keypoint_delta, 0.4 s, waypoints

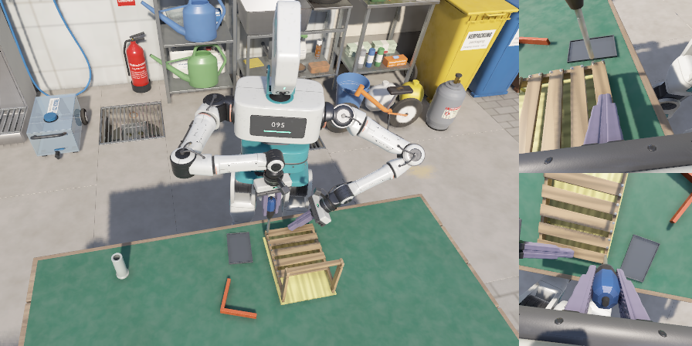R 91 1178 974, 0 100 -1, -96 0 -30, 34. L 189 1323 1010, -72 69 -11, -16 0 99, 0. Base. Camera 1395, 3 71 71, 100 -4 0

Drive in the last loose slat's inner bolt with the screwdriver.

R500502500467500490532500510 L501504500501502501501502501 B500500500
